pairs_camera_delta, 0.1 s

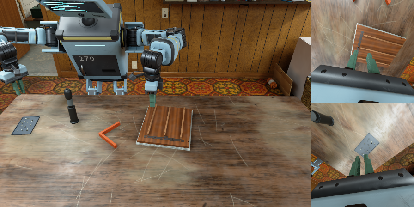R -658 -58 1176, 1 82 57, -55 48 -68, 13. L -10 -6 1085, 2 83 56, 13 -56 82, 28. Base. Camera 1587, 0 -83 -56

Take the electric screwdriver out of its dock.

R: position x=-20 y=+33 z=+20 rotation rx=-0.1 ry=-12.3 rz=-7.8 grip=+1 | L: position x=-31 y=-23 z=-4 rotation rx=+0.5 ry=-0.8 rz=-0.6 grip=+5 | base forward=+0 left=+0 turn_left=+0.0
